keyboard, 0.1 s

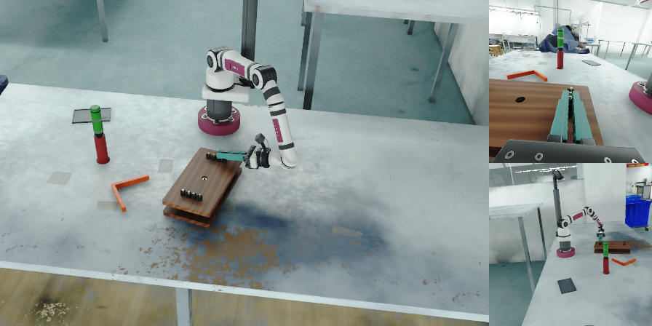R -37 1097 1446, -94 18 30, 31 3 95, 6. Camera 1191, 2 62 79, 100 -4 0

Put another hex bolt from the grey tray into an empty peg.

> x6
